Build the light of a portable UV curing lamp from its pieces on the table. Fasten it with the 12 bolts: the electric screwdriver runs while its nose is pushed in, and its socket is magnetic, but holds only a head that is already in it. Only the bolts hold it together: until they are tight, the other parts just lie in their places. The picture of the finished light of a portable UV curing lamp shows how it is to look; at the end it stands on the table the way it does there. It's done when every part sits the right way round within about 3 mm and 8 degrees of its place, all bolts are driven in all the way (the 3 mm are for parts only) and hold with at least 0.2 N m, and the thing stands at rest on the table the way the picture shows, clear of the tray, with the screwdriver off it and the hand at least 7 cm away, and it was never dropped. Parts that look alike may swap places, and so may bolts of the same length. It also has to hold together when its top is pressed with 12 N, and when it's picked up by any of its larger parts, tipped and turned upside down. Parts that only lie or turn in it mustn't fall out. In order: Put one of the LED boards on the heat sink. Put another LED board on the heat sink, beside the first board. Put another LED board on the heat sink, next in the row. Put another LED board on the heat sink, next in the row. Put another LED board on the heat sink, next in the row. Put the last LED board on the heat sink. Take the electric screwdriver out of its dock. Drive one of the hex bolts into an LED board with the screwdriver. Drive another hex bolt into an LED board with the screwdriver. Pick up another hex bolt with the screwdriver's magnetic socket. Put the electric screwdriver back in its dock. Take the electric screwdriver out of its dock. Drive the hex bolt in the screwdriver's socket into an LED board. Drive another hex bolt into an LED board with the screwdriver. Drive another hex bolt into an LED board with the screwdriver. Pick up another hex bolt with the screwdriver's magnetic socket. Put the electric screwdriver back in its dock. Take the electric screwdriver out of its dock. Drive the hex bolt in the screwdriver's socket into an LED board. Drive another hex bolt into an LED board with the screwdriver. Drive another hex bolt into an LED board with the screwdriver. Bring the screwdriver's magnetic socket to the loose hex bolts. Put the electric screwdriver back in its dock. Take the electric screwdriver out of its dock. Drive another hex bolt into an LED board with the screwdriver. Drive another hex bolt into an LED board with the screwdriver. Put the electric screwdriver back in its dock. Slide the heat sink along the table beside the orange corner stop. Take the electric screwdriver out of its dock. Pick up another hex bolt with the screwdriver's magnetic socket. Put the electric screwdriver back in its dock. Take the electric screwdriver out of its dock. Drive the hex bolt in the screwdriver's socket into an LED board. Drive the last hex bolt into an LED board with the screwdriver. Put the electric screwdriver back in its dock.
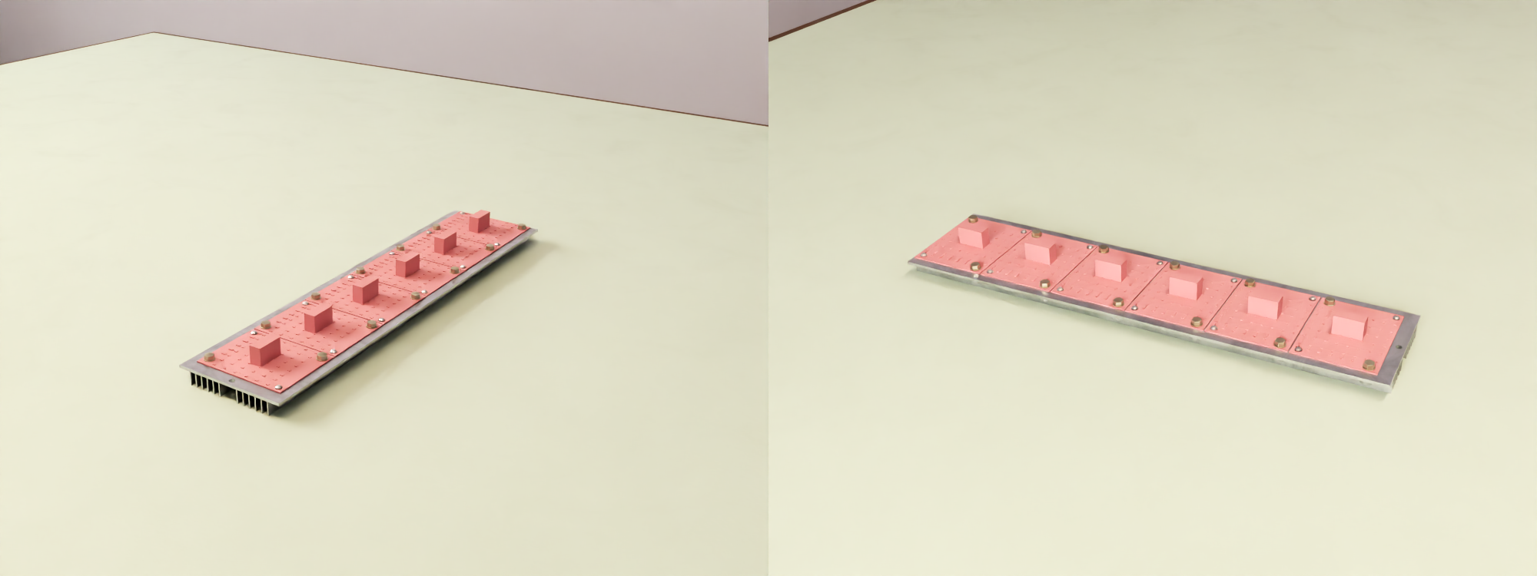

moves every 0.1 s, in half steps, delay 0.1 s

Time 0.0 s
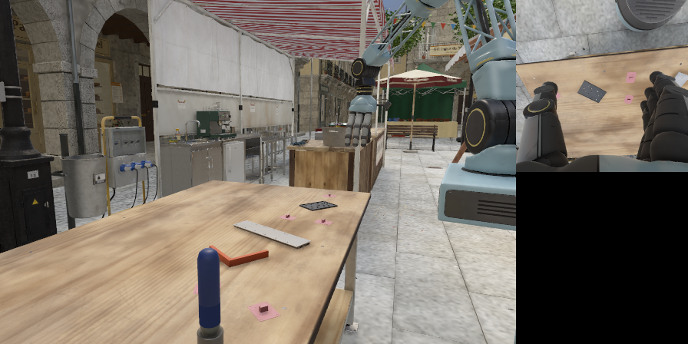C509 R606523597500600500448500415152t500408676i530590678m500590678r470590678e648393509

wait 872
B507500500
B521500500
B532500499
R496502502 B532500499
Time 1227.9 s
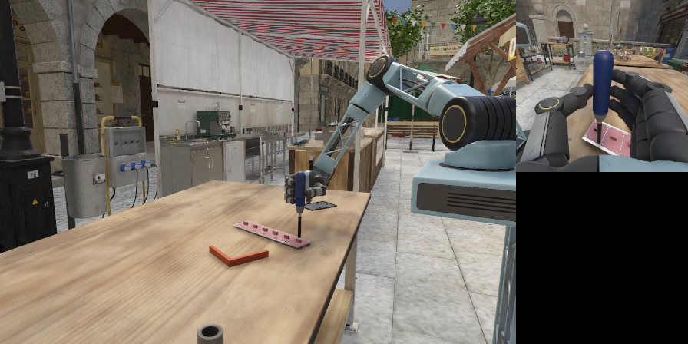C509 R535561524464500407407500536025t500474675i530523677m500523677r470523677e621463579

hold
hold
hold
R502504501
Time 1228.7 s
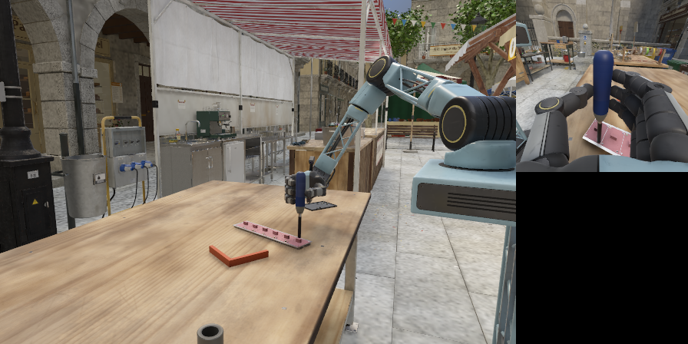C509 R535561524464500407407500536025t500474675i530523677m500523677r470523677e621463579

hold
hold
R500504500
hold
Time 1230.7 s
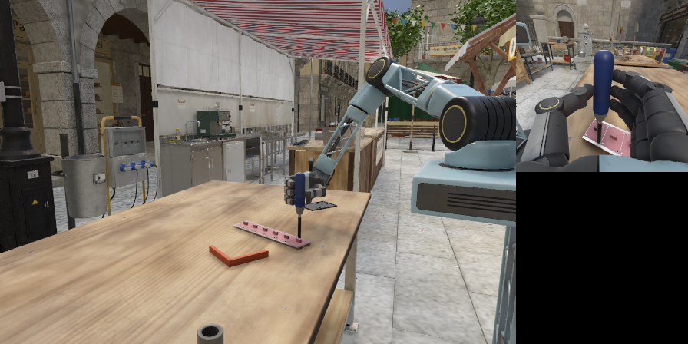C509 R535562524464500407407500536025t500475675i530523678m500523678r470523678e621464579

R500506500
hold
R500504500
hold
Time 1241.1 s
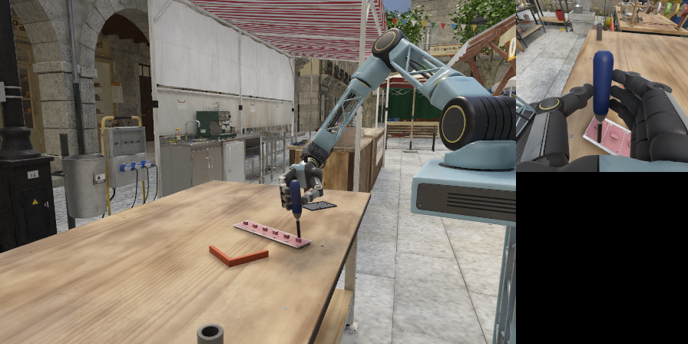C509 R530562510467539414407500536025t500475675i530523678m500523677r470523678e622443570

R483470493
R482470495
R485478497
R491488499
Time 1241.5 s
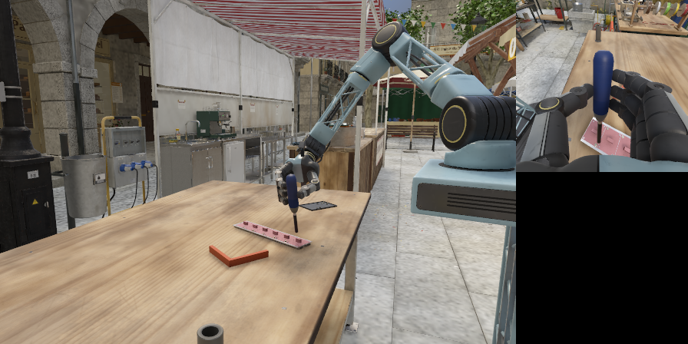C509 R527557509467540414407500536025t500475675i530523678m500523677r470523678e620438567

hold
hold
Rm500487496
hold
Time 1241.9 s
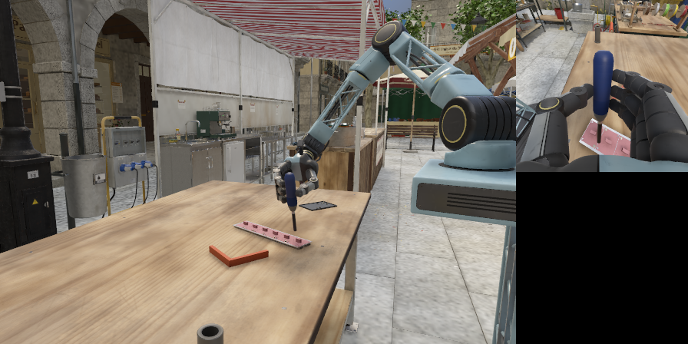C509 R526556508467540414407500536025t500475675i530523678m500523677r470523678e620437566

hold
hold
hold
hold
hold
hold
hold
hold
hold
hold
hold
hold
hold
hold
hold
hold
hold
hold
Rt500523491
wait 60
Ri500486495r500485494
hold
hold
Rr500486495
hold
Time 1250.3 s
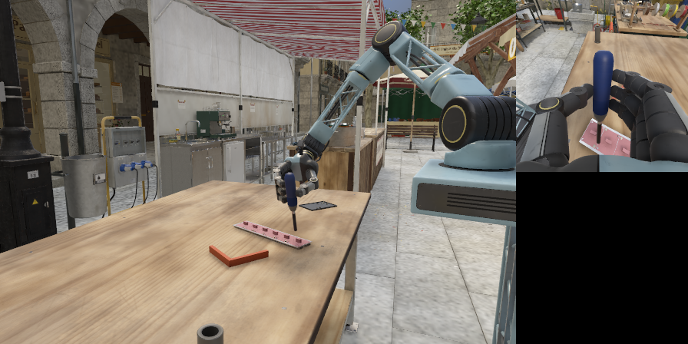C509 R526556509467540414407500536025t500474675i530523678m500523677r470523677e620437566

hold
hold
hold
hold
hold
hold
hold
hold
hold
hold
hold
hold
hold
hold
hold
hold
hold
hold
hold
hold
hold
hold
hold
hold
hold
hold
hold
hold
hold
hold
hold
hold
hold
hold
hold
hold
hold
hold
hold
hold
hold
hold
hold
hold
hold
hold
hold
hold
hold
hold
hold
hold
hold
hold
hold
hold
hold
hold
hold
hold
hold
hold
hold
hold
hold
hold
hold
hold
hold
hold
hold
hold
hold
Rr500487496
hold
hold
Rr500486495
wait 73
R499498502
R499498504
R500496512503500499500
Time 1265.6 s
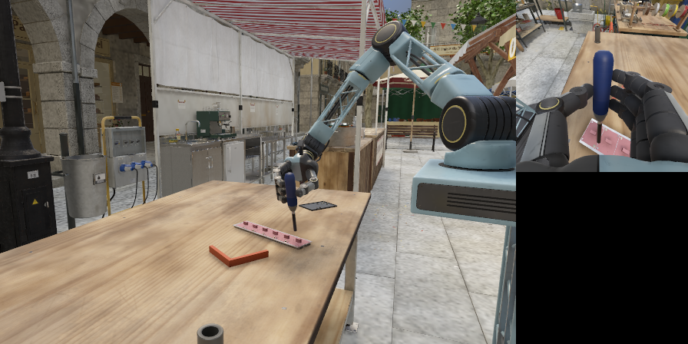C509 R526556509467540414407500536025t500474675i530523678m500523677r470523678e620437566

R500492526504504498500
R501492546508508496500
R500494565513510494500
R497496577517514492500
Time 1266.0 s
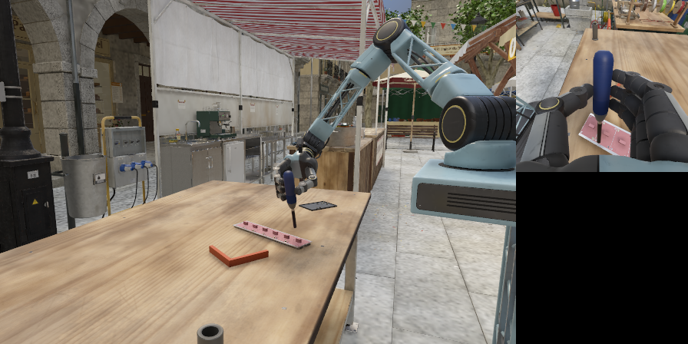C509 R526555514466543417408500538025t500474675i530523678m500523677r470523678e621435565

R494502582521520490500
R493510584525522488500
R489514586526522486500
R487516589525524483500
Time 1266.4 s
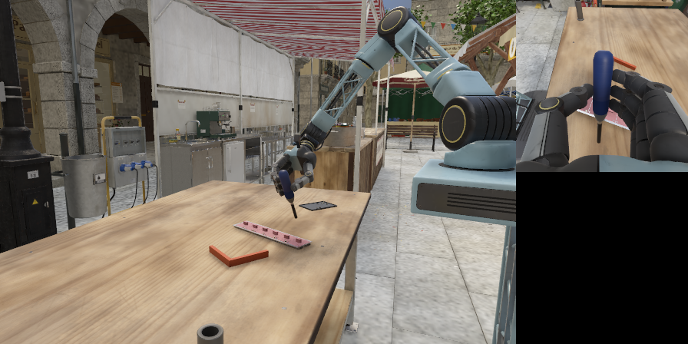C509 R525556532459558429413500550025t500474675i530523678m500523677r470523678e622427559

R488522595527524482500
R487524599525526480500
R486522601522526481500
R486520601521530483500
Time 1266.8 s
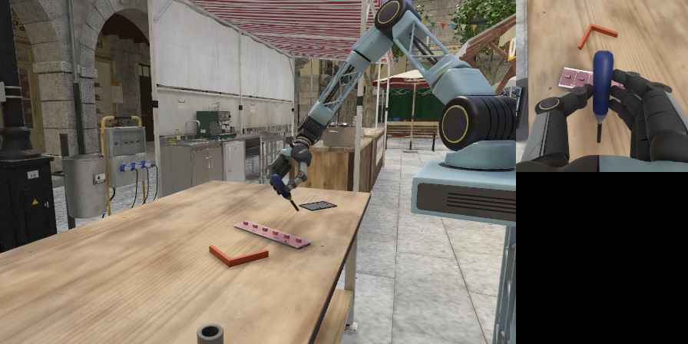C509 R522561553457574448424501565025t500474675i530523678m500523677r470523678e617421553

R491520602517536485500
R494516604512542489500
R496510605508546491500
R499508607505548492500
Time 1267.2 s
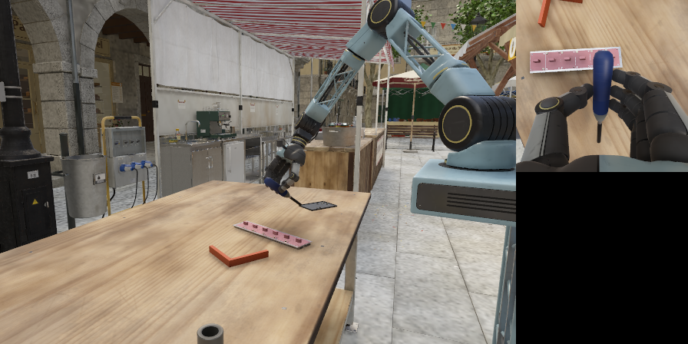C509 R520566575455583468443500582025t500474675i530523678m500523677r470523678e611421551

R502508609504548493500
R506508614504548493500
R510506616504548493500
R512504613504548493500
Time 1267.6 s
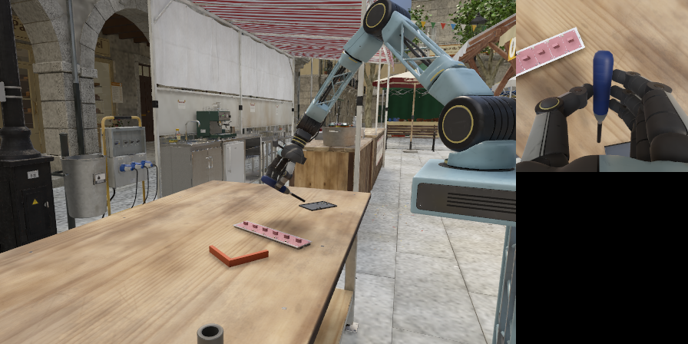C509 R520568599452587486474501597025t500474675i530523678m500523677r470523678e607423552

R517506609503546492500
R521506607502546494500
R521506607502544494500
R525506607502544494500
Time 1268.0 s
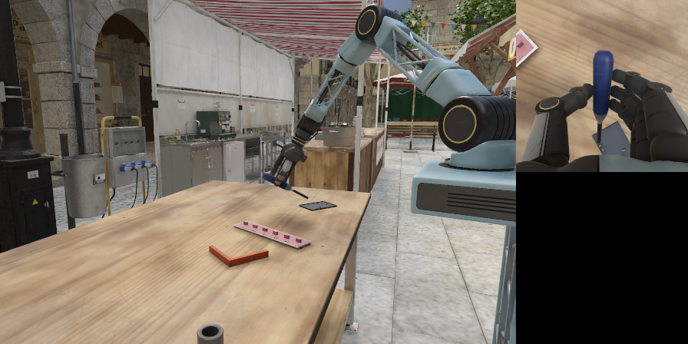C509 R523569624454589503508501600025t500474675i530523677m500523677r470523678e601427553

R529508605500544493500
R536512598500542493500
R538516587502538494500
R533524574501530496500
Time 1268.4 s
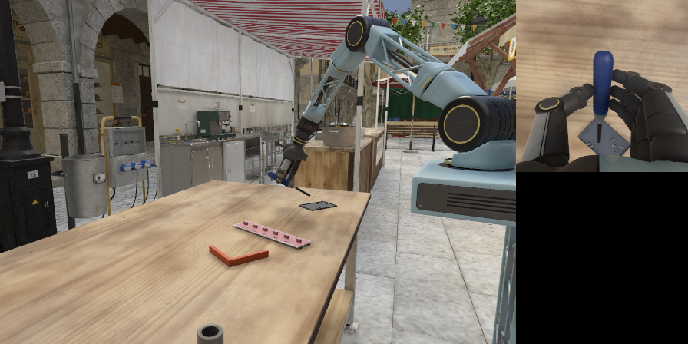C509 R530571646461591515538501592025t500474675i530523677m500523677r470523678e593434555

R526532563499522497500
R519534548501516498500
R514530530501510498500
R509522515501506498500
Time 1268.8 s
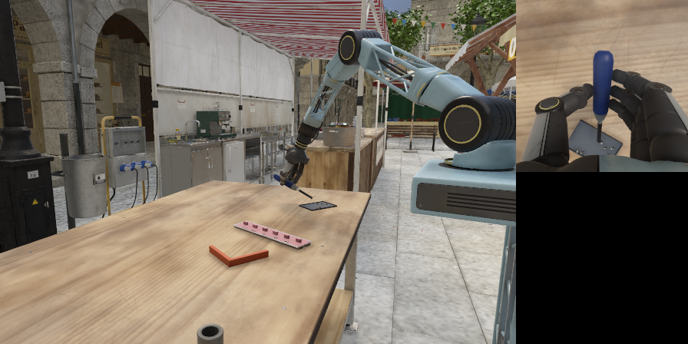C509 R535578660466592521554501584025t500474675i530523677m500523677r470523678e589443560

R504512508
hold
hold
R500496500
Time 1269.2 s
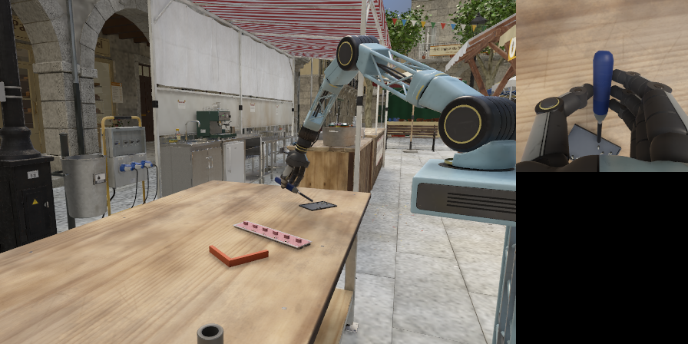C509 R537581663468592522556500583025t500474675i530523677m500523677r470523678e588446562

hold
R500498500i500487496
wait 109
Rt500524490
hold
hold
hold
hold
hold
hold
hold
hold
hold
hold
hold
hold
hold
hold
hold
hold
hold
hold
hold
hold
hold
hold
R501498498
R502496497
R505496492500502500500
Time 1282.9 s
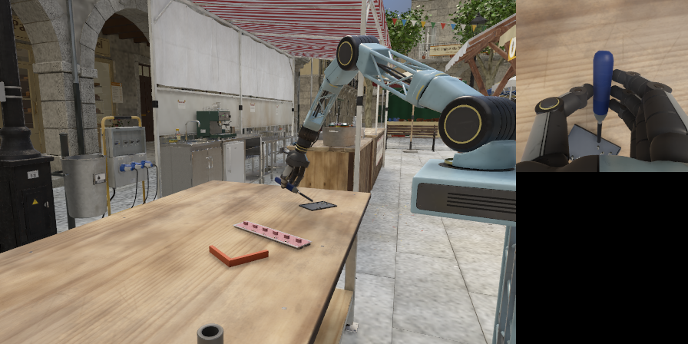C509 R537581663468592522556500583025t500474675i530523678m500523677r470523678e588446561

R509496487498504499500
R511498483498506499500
R510500485499506497500
R509500489
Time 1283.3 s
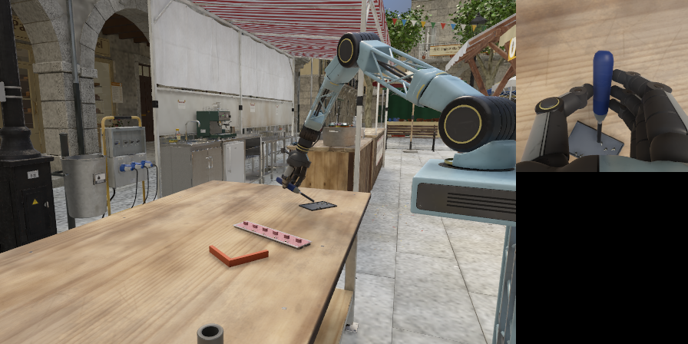C509 R538581660469592523559500581025t500474675i530523678m500523677r470523678e588444560

R504498493
hold
hold
hold
hold
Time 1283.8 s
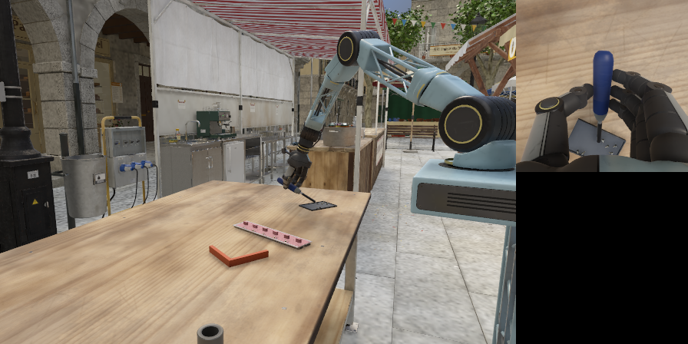C509 R539581659470592523560500580025t500474675i530523678m500523677r470523678e588442559

Rm500487495
hold
hold
hold
hold
hold
hold
hold
hold
hold
hold
hold
hold
hold
hold
hold
hold
hold
hold
hold
hold
hold
hold
hold
hold
hold
hold
hold
hold
hold
Rm500487496
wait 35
Ri500488496
hold
hold
hold
hold
hold
hold
hold
hold
hold
hold
hold
hold
hold
hold
hold
hold
hold
hold
hold
hold
hold
hold
hold
hold
hold
hold
R501498498
R504502498
R508506496
R512510493
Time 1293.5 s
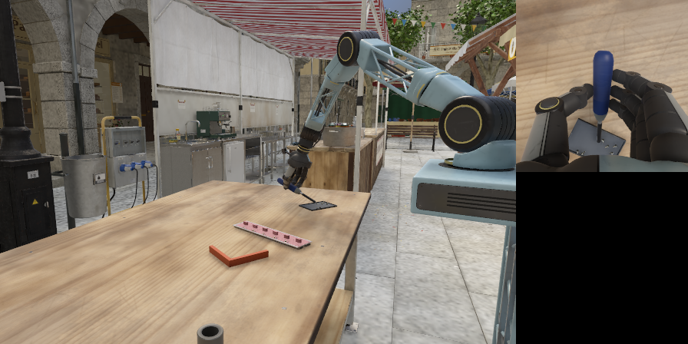C509 R540582659470592523560500580025t500474675i530523678m500523677r470523678e588442559

R512510493
R513504499
R511500505
R509498508
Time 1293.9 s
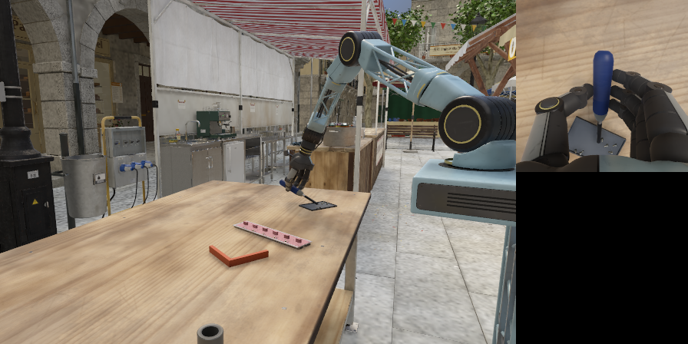C509 R542584658470593523560500580025t500474675i530523678m500523677r470523677e589443560

hold
R501496503
R499494504500502500500
R500492512500506500500
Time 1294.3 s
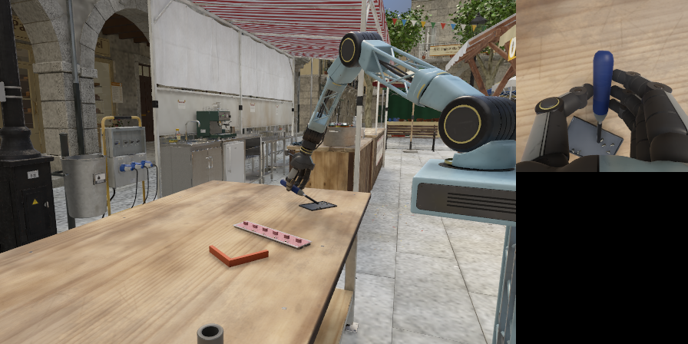C509 R543584659470593523560500580025t500474675i530523678m500523677r470523678e590443561

R503492524500514500500
R516492542500530500500
R530492553500540500500
R535494556502544501500
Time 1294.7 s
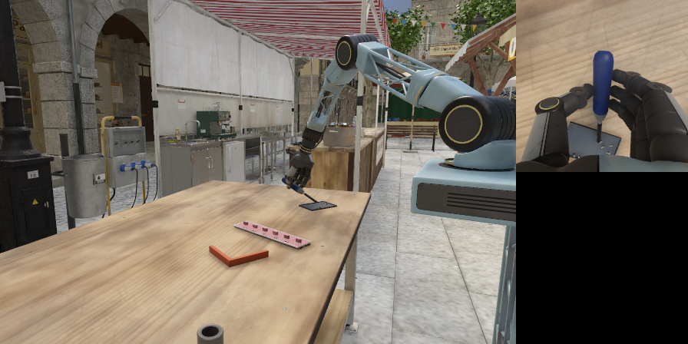C509 R545582666474593527572500570025t500474675i530523678m500523677r470523678e587445560

R531492551503540499500
R521494533501526498500
R512496515501514498500
R506496506
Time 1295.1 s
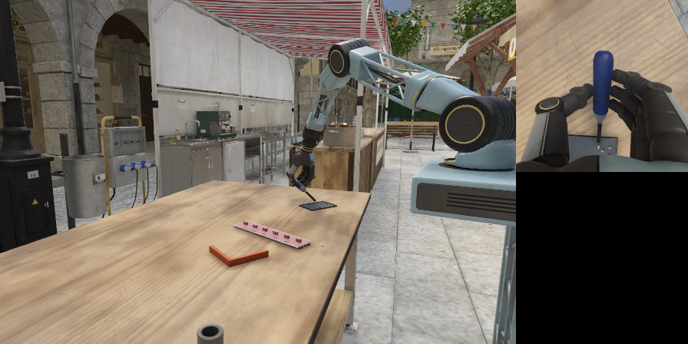C509 R551582676481592533586500551025t500474675i530523678m500523677r470523678e581450560

hold
hold
hold
hold
hold
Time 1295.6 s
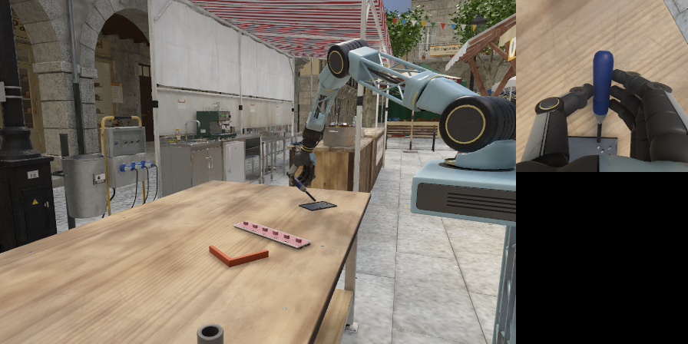C509 R551582676481592534587499549025t500474675i530523678m500523677r470523678e580451560

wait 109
R506496499500504500500
R514498500500508500500
R524500497500514500500
R530504494500518500500
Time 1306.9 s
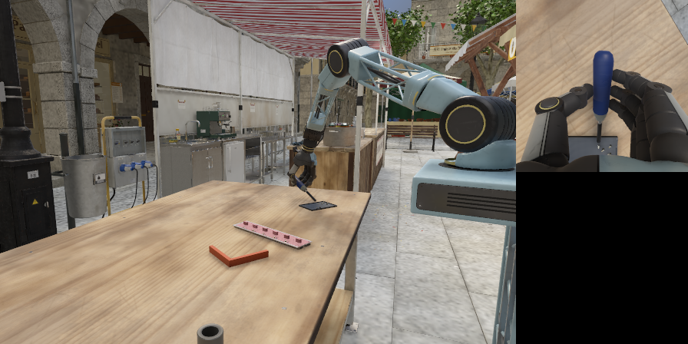C509 R553582676483592535589500546025t500474675i530523678m500523677r470523677e579450559

R524506492500514500500
R513510492
R505508492
R504504491498500499500
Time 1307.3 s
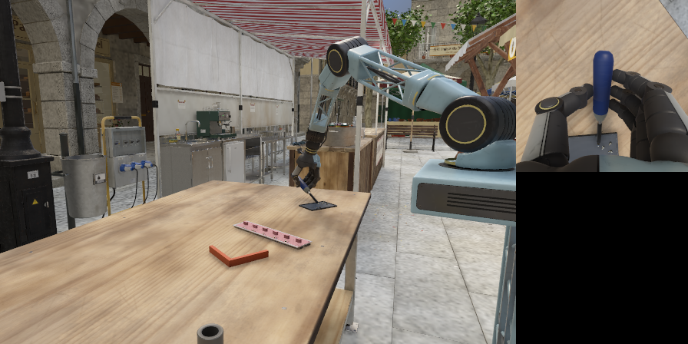C509 R558584675485592536592500539025t500474675i530523678m500523677r470523677e579450559

R504500491
R504500491r500486495
R505498489
R506496487
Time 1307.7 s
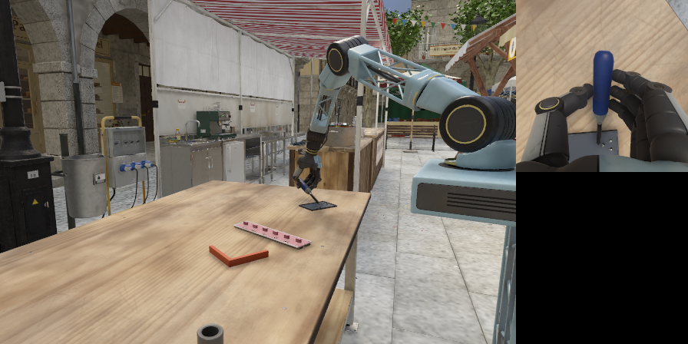C509 R559584673486593535592500539025t500474675i530523678m500523677r470523677e579449558

R507498483
R507498483
R505498484
R507498483
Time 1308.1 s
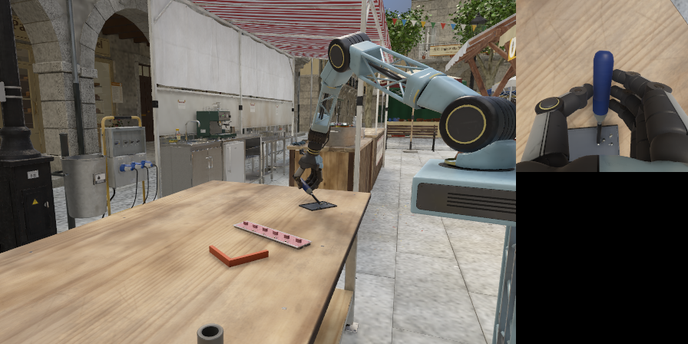C509 R560584669486592535592500539025t500474675i530523678m500523677r470523677e580446557

R508498484
R508498484
R507498486
R505498484
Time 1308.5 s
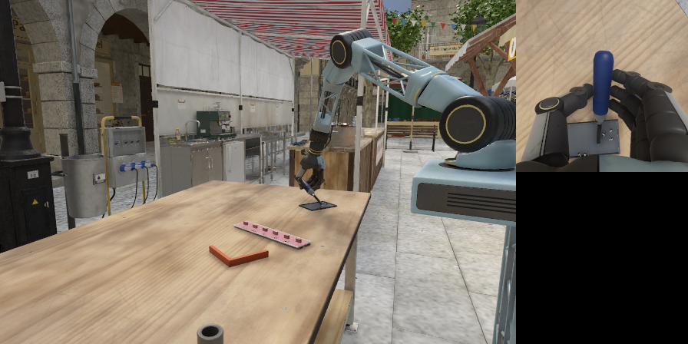C509 R561584666486592535592500539025t500474675i530523678m500523677r470523677e581443556

R505496484
R504496486
R507496486
R508498484
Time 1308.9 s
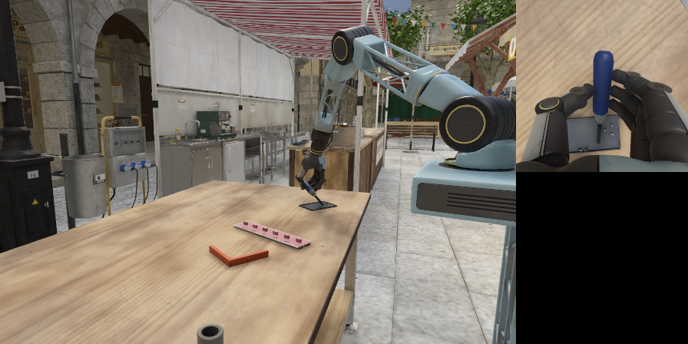C509 R562584663486592535592499539025t500474675i530523678m500523677r470523677e582441555

R507498486
R504498486
R502498489
R502500494
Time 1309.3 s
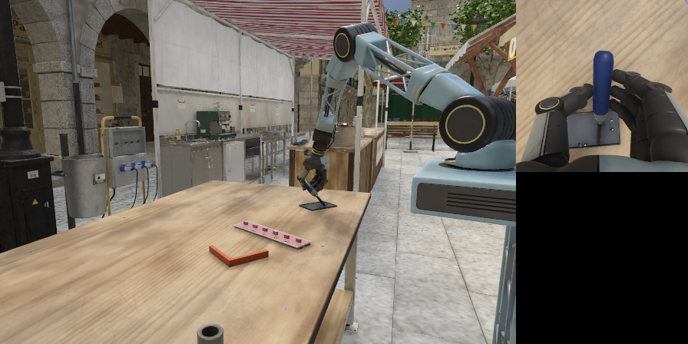C509 R564584660486592535592499539025t500474675i530523678m500523677r470523677e583438554

R502502494
R503502492
R503504492
R504506493
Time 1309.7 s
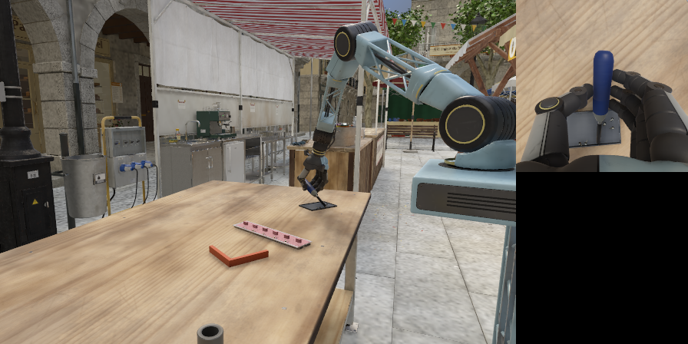C509 R564584659486592536592499539025t500474675i530523678m500523677r470523677e584438554

R504506493
R504504491
hold
hold
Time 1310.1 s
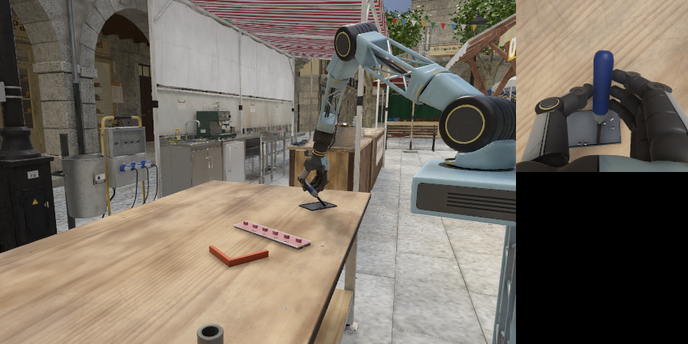C509 R564585659486592536592499539025t500474675i530523678m500523677r470523677e584438554

hold
hold
hold
hold
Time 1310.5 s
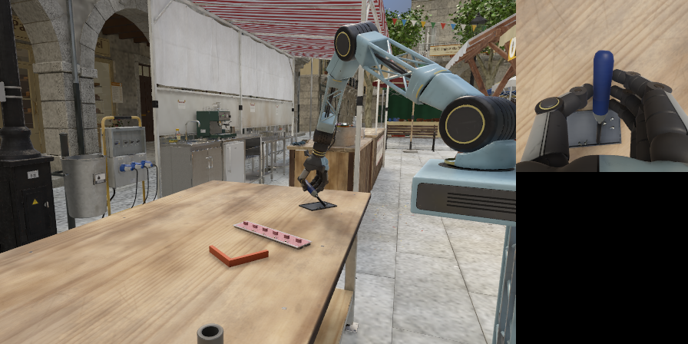C509 R564585659486592536592499539025t500474675i530523678m500523677r470523677e584438554

hold
Ri500487496
hold
hold
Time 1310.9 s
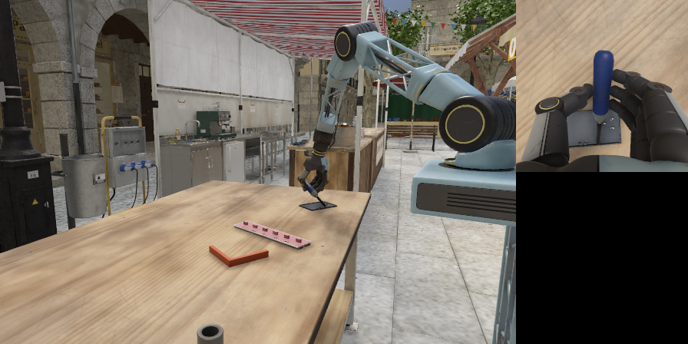C509 R564585659486592536592499539025t500474675i530523678m500523677r470523677e584438554

R502502497
R503498499
R499494504
R498490511
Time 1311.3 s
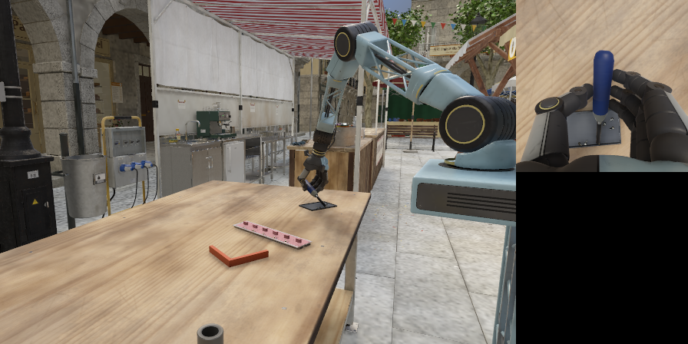C509 R564584659486592535592500539025t500474675i530523678m500523677r470522677e584438554

R492486519
R490482522
R492486516
R498490511
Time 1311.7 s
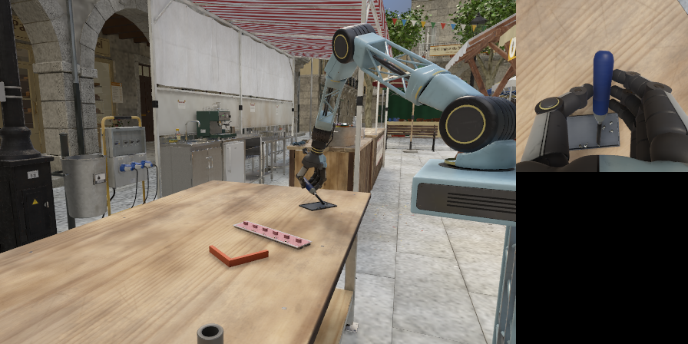C509 R563582663486593535592500539025t500474675i530523678m500523677r470523677e582439554

hold
hold
R499498497
hold
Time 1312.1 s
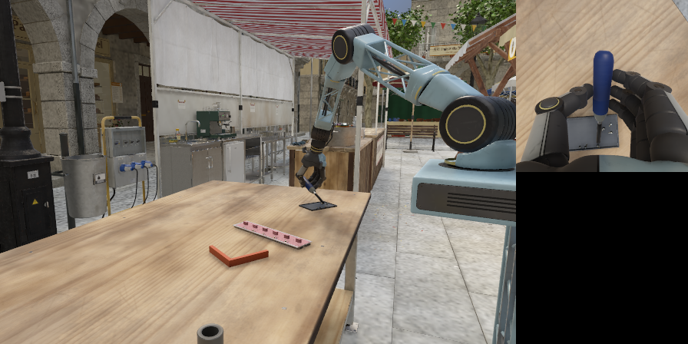C509 R562581664486592535592500539025t500474675i530523678m500523677r470523677e582440554

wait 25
Rr500487495
hold
hold
hold
hold
hold
hold
hold
hold
hold
hold
hold
hold
Rr500487496
hold
hold
Rm500487495
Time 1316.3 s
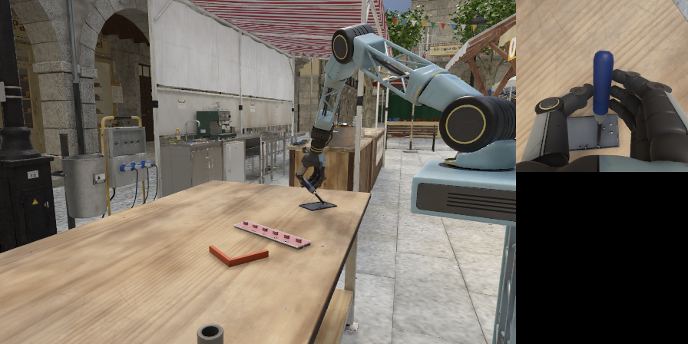C509 R562581664486592535592500539025t500474675i530523678m500523678r470523677e582440554

hold
hold
hold
hold
hold
hold
hold
hold
hold
hold
hold
hold
Ri500486495
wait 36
Ri500487496m500487496
hold
hold
hold
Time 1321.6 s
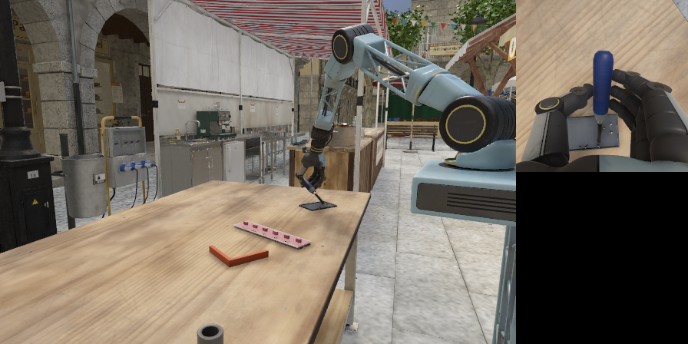C509 R562581664486592535592500539025t500474675i530523678m500523677r470523678e582440554

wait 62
R495498497500496500500
R488498492500490500500
R479498484500480500500
R470496476500470500500
R463496469500464500500
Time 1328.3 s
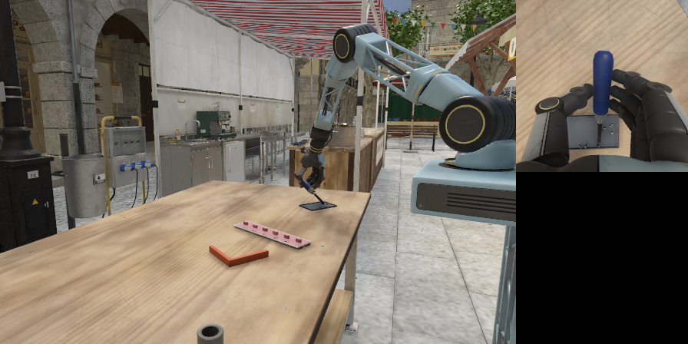C509 R560581662483592534589499546025t500474675i530523678m500523678r470523678e584439555

R464498467501462503500
R470502469501468503500
R482504473499474502500
R489508481499482502500
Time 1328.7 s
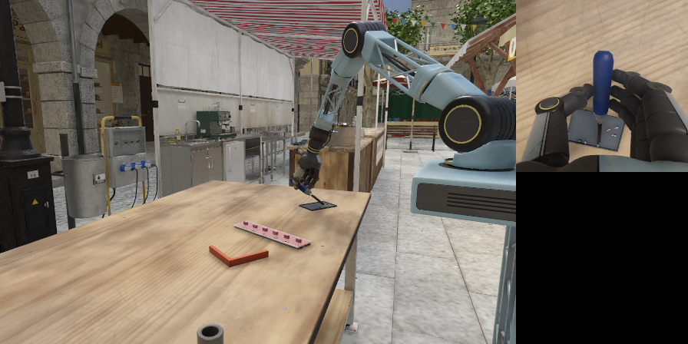C509 R552582656474592530574499567025t500474675i530523678m500523677r470523678e592436557

R500512488
R507508493
R507502493
R506500494i500486495
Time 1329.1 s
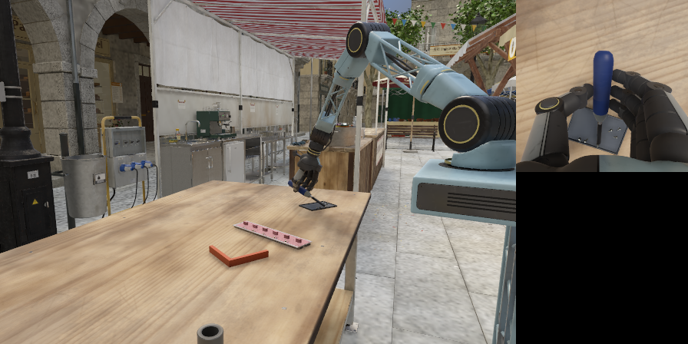C509 R551584653472592527569500573025t500475675i530523678m500523678r470523677e595436558

R506502494
R505502496
R503502495
R503502495
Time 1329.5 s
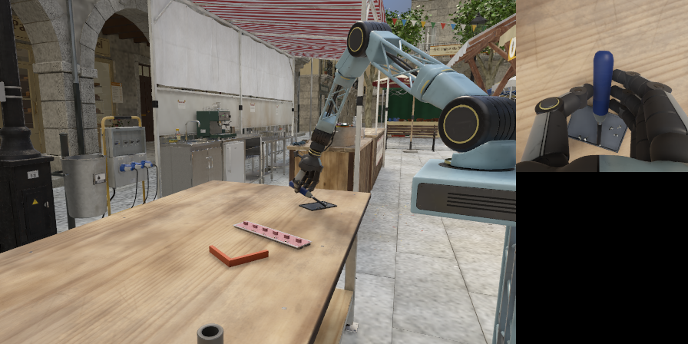C509 R553584651472592527569500573025t500474675i530523678m500523678r470523677e596436558

R503504495
R503502495
R505504496
hold
